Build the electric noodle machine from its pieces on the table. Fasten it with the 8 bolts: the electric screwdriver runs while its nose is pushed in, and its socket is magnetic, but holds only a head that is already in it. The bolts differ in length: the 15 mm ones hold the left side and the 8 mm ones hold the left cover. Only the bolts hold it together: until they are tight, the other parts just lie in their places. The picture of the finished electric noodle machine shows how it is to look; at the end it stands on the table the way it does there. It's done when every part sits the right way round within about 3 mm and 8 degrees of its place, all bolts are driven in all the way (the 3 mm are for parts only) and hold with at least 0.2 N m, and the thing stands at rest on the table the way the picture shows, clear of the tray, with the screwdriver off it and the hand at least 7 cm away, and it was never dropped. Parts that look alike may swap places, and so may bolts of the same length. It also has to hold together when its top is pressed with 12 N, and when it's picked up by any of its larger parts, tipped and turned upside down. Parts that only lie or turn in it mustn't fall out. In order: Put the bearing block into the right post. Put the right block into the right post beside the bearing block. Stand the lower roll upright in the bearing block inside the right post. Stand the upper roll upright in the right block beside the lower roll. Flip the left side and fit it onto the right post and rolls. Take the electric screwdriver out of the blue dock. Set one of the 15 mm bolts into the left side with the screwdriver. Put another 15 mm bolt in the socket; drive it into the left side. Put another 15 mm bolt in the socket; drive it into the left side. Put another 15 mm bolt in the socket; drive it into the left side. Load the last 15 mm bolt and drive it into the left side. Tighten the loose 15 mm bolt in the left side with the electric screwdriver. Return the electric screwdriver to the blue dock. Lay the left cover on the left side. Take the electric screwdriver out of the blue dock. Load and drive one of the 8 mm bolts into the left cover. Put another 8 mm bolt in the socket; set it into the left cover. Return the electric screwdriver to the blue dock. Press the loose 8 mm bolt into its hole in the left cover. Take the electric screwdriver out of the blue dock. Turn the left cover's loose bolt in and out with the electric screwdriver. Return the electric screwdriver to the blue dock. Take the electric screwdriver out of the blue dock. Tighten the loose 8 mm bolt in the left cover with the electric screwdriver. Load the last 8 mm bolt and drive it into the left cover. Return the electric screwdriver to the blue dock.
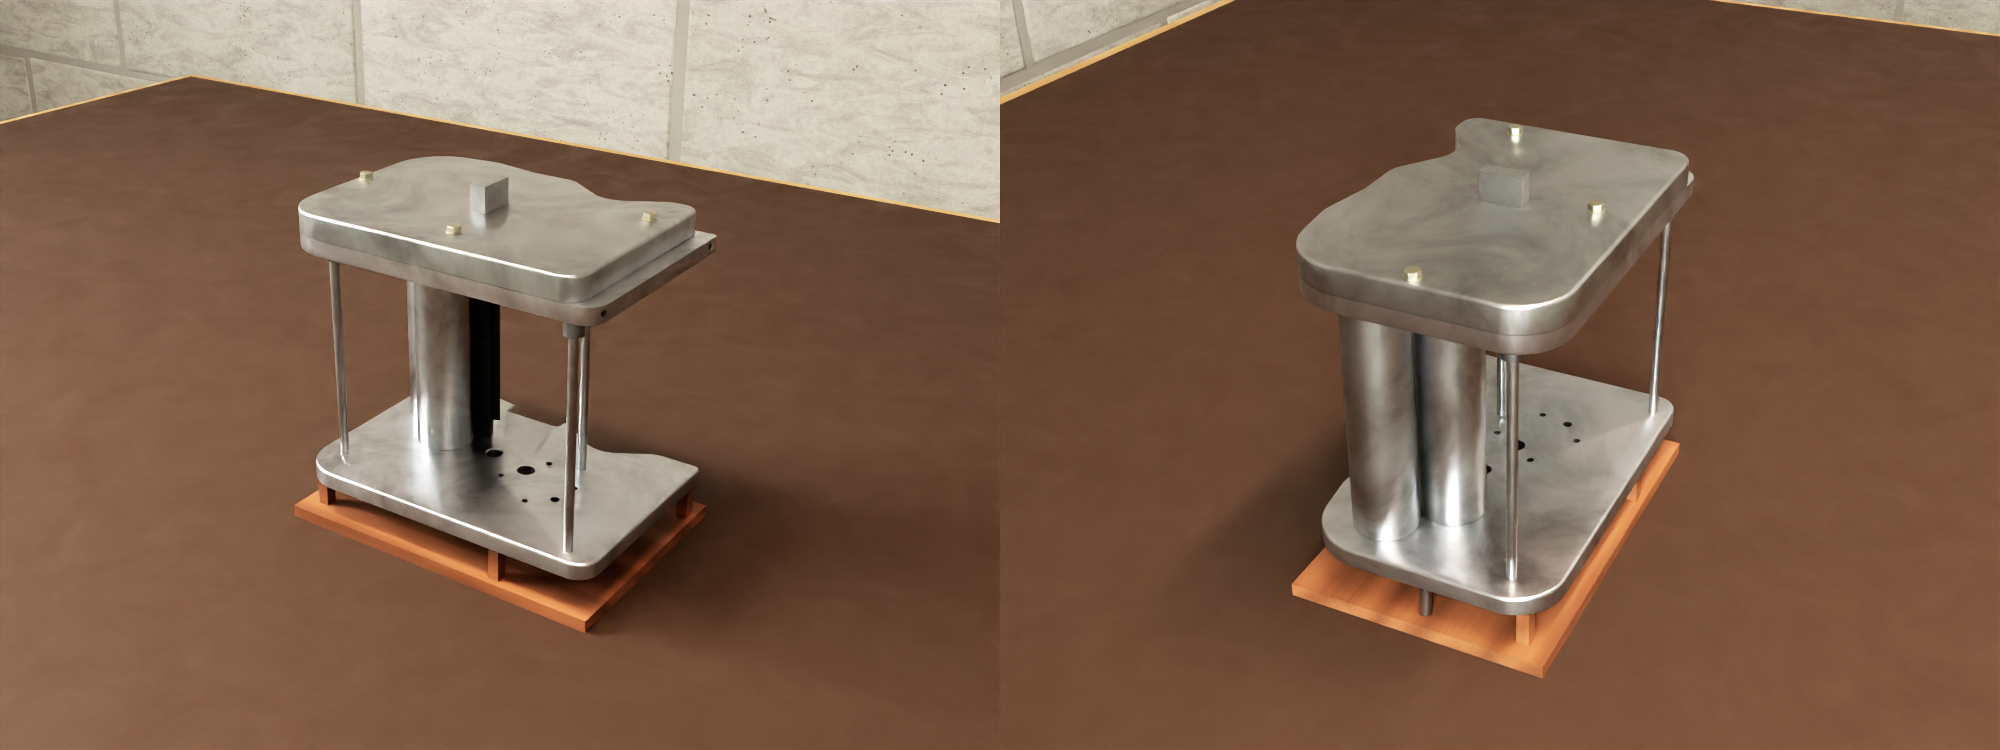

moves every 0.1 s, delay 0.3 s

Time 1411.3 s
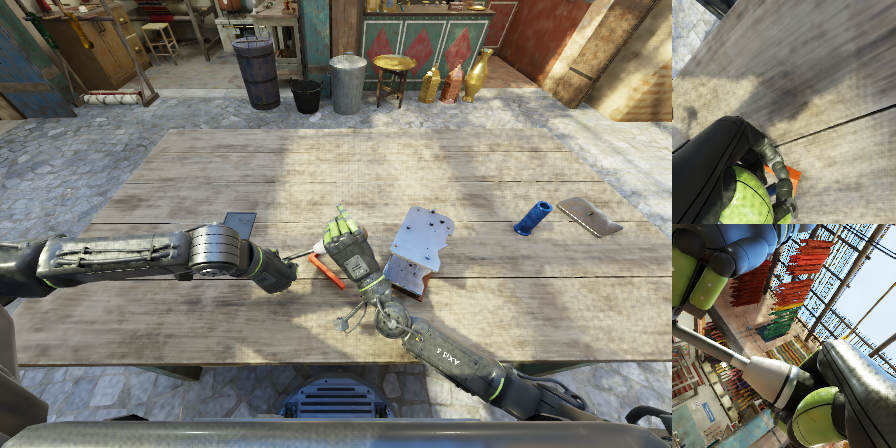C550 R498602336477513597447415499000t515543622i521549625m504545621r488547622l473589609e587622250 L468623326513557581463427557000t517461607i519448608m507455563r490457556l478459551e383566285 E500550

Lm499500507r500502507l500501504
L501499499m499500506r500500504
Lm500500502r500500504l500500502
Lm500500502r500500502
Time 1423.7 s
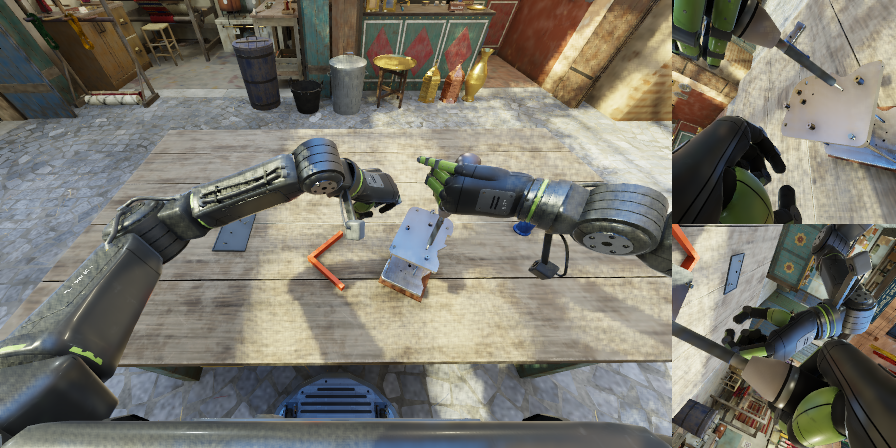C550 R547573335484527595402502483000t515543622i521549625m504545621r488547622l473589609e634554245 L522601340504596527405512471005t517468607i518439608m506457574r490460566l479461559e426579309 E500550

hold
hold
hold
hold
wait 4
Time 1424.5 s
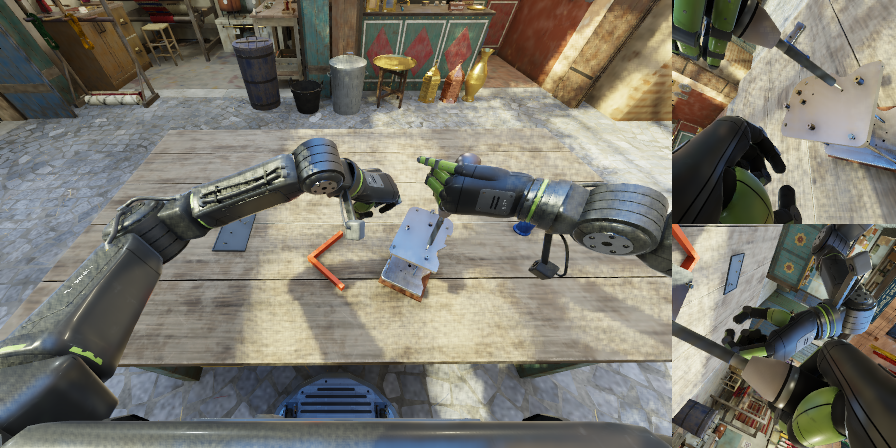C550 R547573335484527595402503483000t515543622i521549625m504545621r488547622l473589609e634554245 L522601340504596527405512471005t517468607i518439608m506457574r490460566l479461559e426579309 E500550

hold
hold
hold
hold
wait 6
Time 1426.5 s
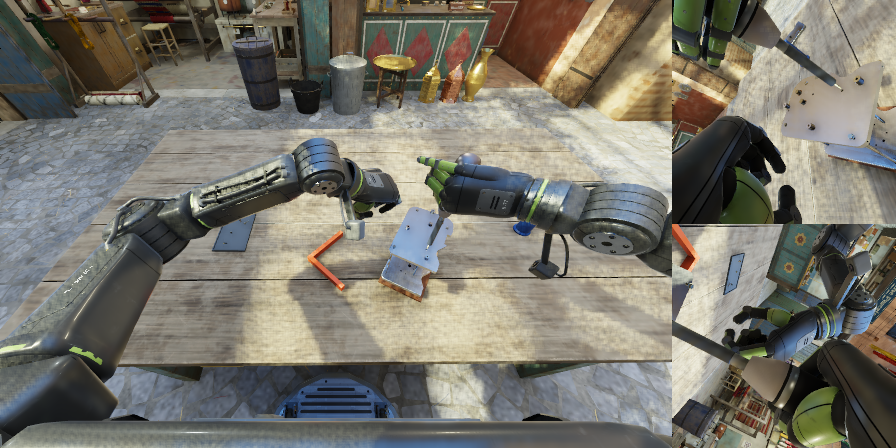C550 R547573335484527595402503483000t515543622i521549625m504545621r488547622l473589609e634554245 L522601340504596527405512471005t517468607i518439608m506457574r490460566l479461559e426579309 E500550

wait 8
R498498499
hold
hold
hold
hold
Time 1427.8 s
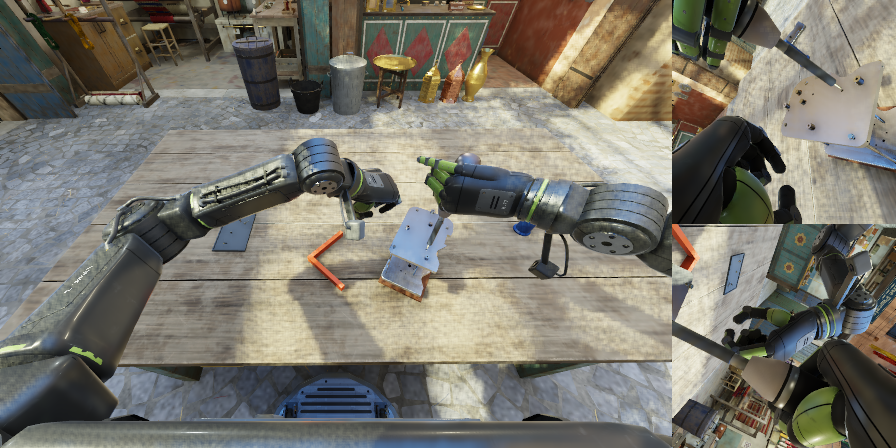C550 R547572335484527595402502483000t515543622i521549625m504545621r488547622l473589609e634554245 L522601340504596527405512471005t517468607i518439608m506457574r490460566l479461559e426579309 E500550

hold
hold
hold
hold
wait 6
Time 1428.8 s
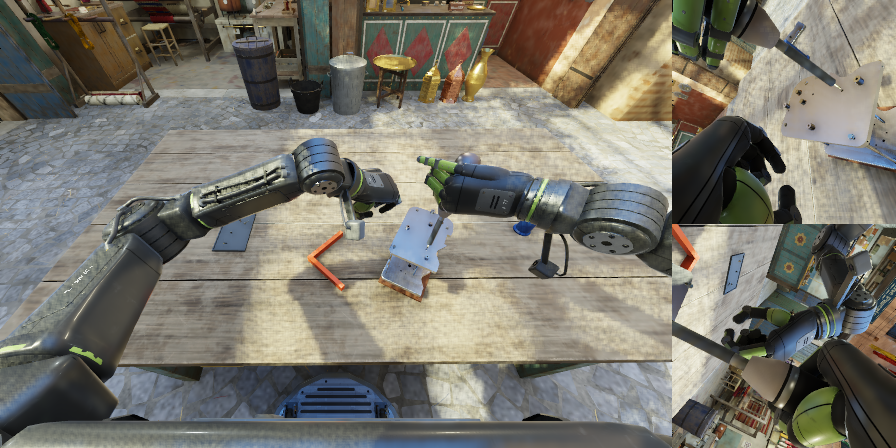C550 R547572335484527595402503483000t515543622i521549625m504545621r488547622l473589609e634554245 L522601340504596527405512471005t517468607i518439608m506457574r490460566l479461559e426579309 E500550

hold
hold
hold
hold
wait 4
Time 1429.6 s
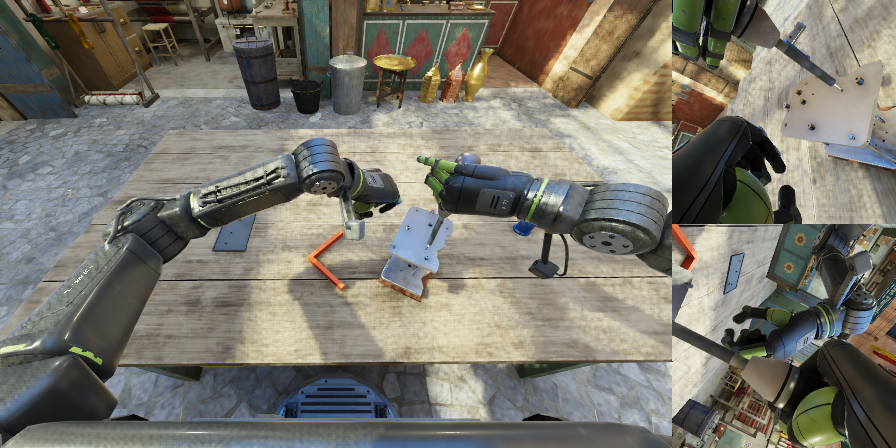C550 R547572335484527595402503483000t515543622i521549625m504545621r488547622l473589609e634554245 L522601340504596527405512471005t517468607i518439608m506457574r490460566l479461559e426579309 E500550

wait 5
R498498499500501500500
hold
R498498499
hold
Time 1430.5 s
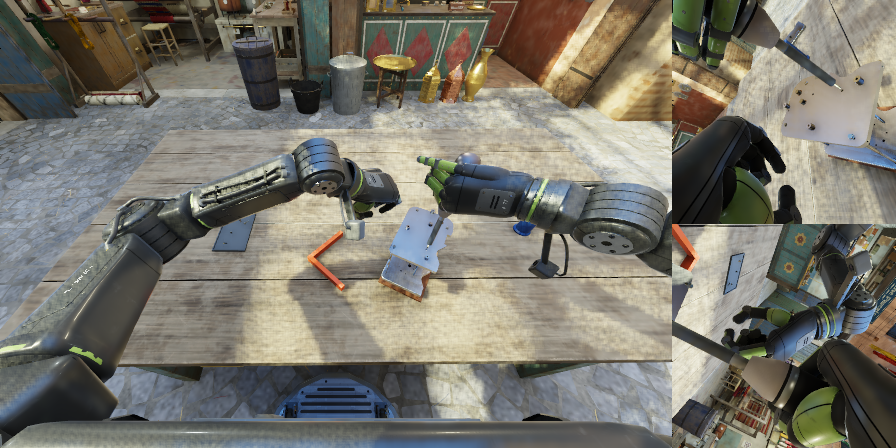C550 R547572335484527595402503483000t515543622i521549625m504545621r488547622l473589609e634554245 L522601340504596527405512471005t517468607i518439608m506457574r490460566l479461559e426579309 E500550

hold
hold
hold
hold
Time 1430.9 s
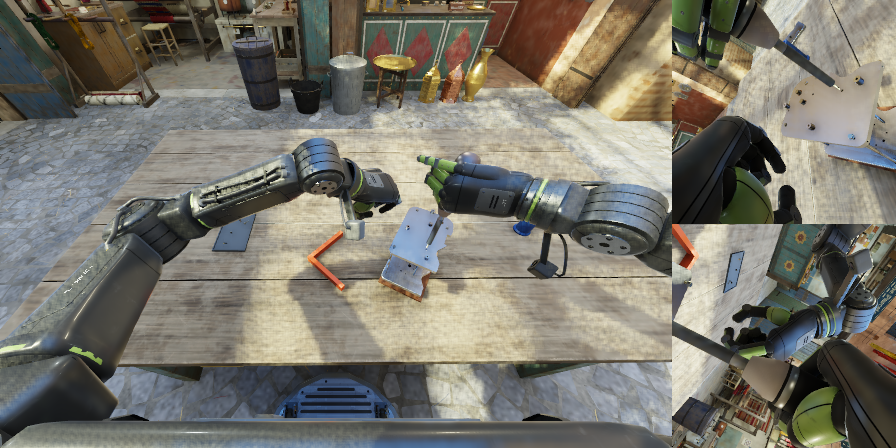C550 R547572336485527595401502483000t515543622i521549625m504545621r488547622l473589609e634554245 L522601340504596527405512471005t517468607i518439608m506457574r490460566l479461559e426579309 E500550

hold
hold
hold
hold
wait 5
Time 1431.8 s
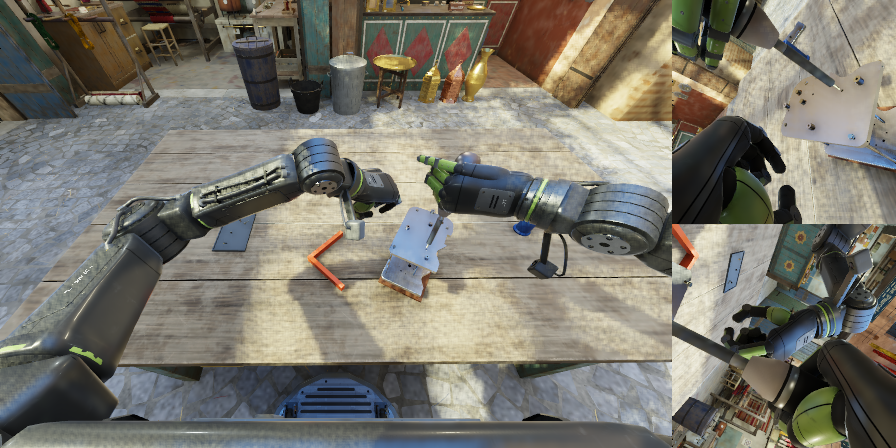C550 R547572336485527595401502483000t515543622i521549625m504545621r488547622l473589609e634554245 L522601340504596527405512471005t517468607i518439608m506457574r490460566l479461559e426579309 E500550

hold
hold
hold
hold
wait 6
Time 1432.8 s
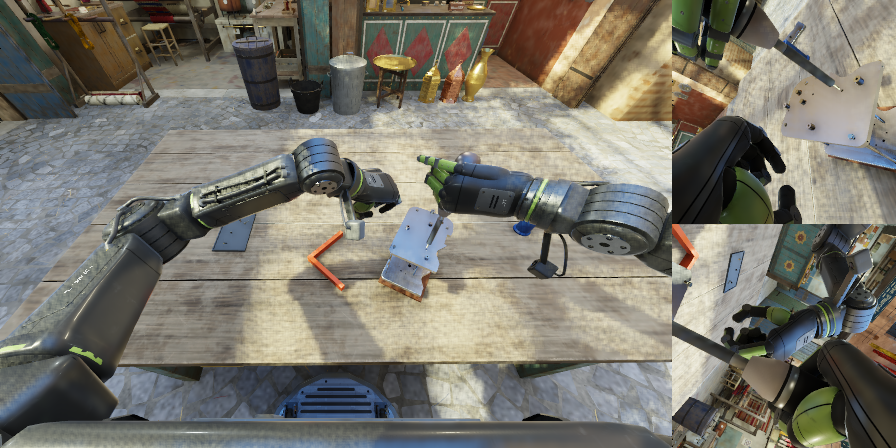C550 R547572336485527595401502483000t515543622i521549625m504545621r488547622l473589609e634554245 L522601340504596527405512471005t517468607i518439608m506457574r490460566l479461559e426579309 E500550

hold
hold
R499499499
R499500499
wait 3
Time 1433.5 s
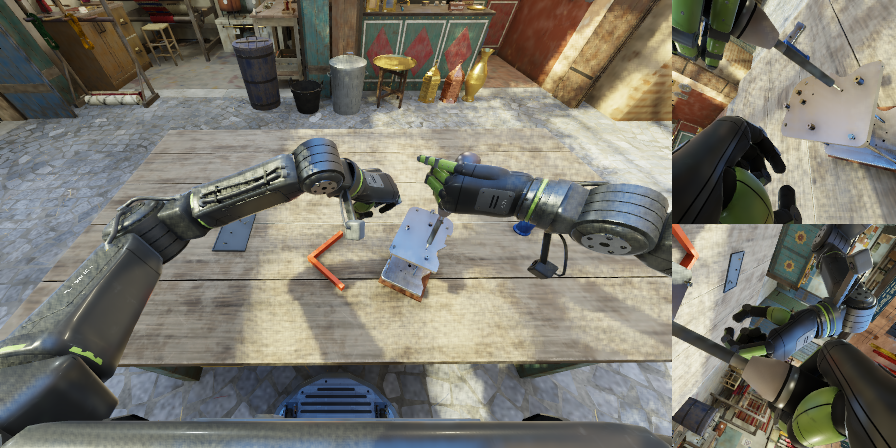C550 R547572336485527595401502483000t515543622i521549625m504545621r488547622l473589609e634554245 L522601340504596527405512471005t517468607i518439608m506457574r490460566l479461559e426579309 E500550

hold
hold
hold
hold
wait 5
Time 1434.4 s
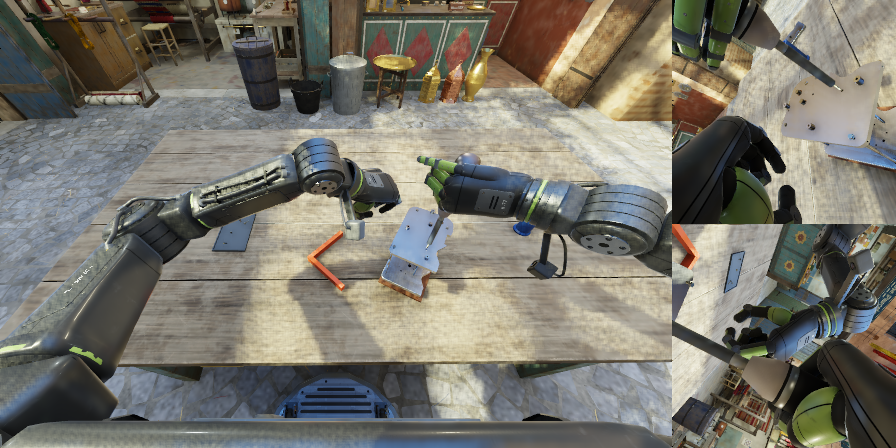C550 R547573336485527595401502483000t515543622i521549625m504545621r488547622l473589609e634554245 L522601340504596527405512471005t517468607i518439608m506457574r490460566l479461559e426579309 E500550

hold
hold
hold
hold
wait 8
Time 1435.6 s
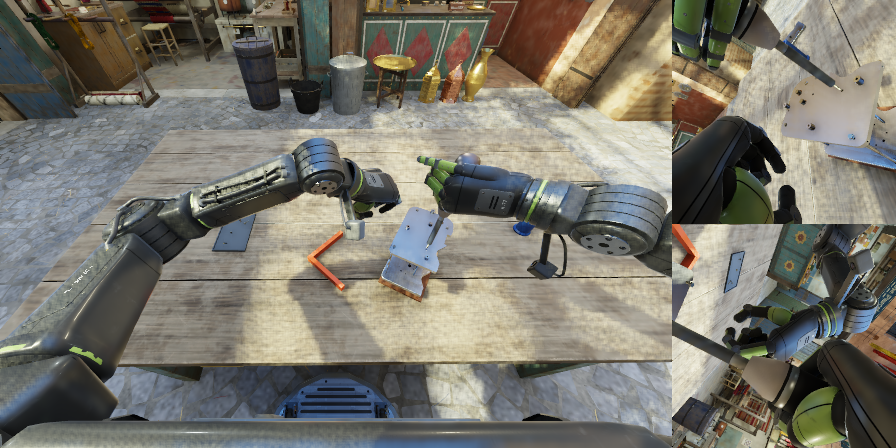C550 R547573336485527595401502483000t515543622i521549625m504545621r488547622l473589609e634554245 L522601340504596527405512471005t517468607i518439608m506457574r490460566l479461559e426579309 E500550

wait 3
R499498498
hold
hold
R498498498
hold
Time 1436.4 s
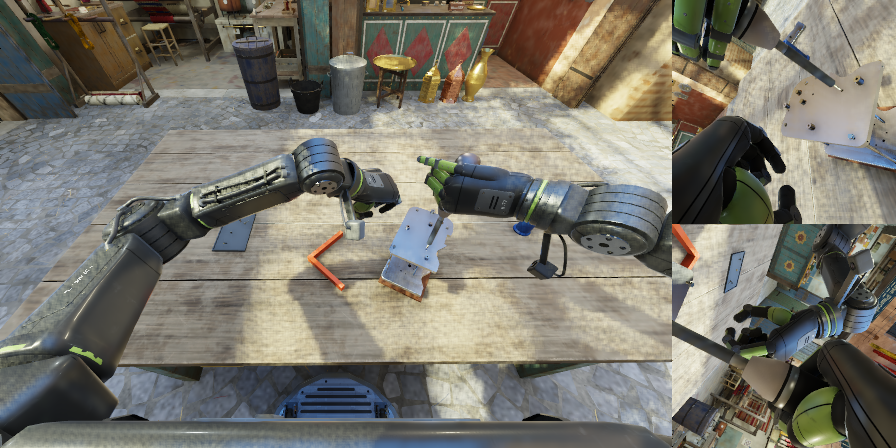C550 R547573336485527595401502483000t515543622i521549625m504545621r488547622l473589609e634554245 L522601340504596527405512471005t517468607i518439608m506457574r490460566l479461559e426579309 E500550

hold
hold
hold
hold
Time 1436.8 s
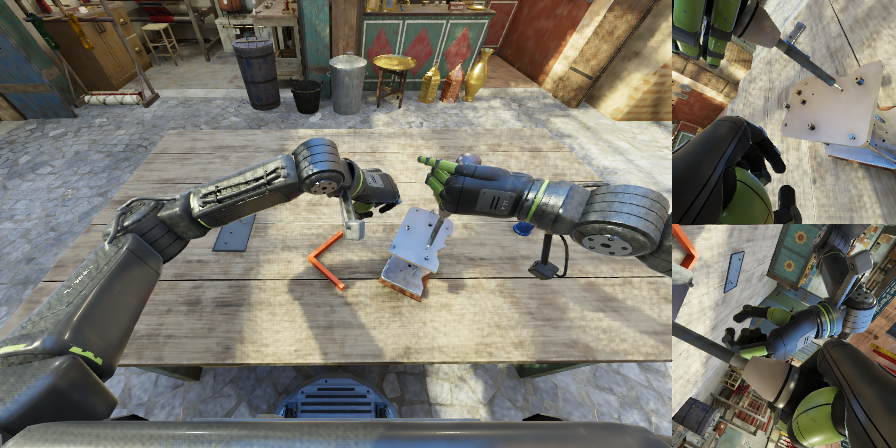C550 R547572335485527595401502483000t515543622i521549625m504545621r488547622l473589609e634554245 L522601340504596527405512471005t517468607i518439608m506457574r490460566l479461559e426579309 E500550

hold
hold
hold
hold
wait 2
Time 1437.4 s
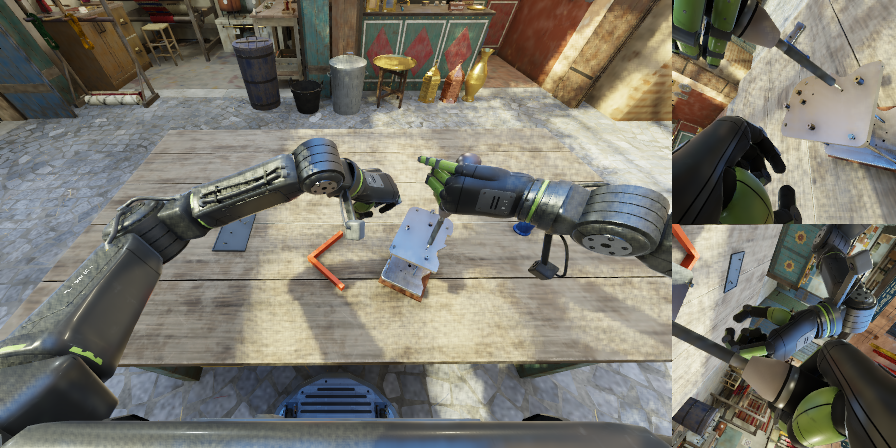C550 R547572335485527595401502483000t515543622i521549625m504545621r488547622l473589609e634554245 L522601340504596527405512471005t517468607i518439608m506457574r490460566l479461559e426579309 E500550

hold
hold
hold
hold
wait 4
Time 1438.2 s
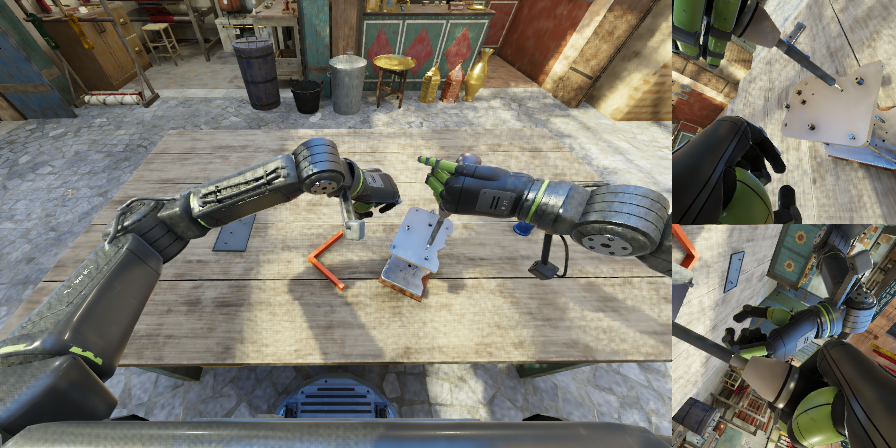C550 R547572335485527595401502483000t515543622i521549625m504545621r488547622l473589609e634554245 L522601340504596527405512471005t517468607i518439608m506457574r490460566l479461559e426579309 E500550

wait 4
R498500499
R498502499 L499502499
R498505499e500506500 L499505499
R499504498 L499505499
hold
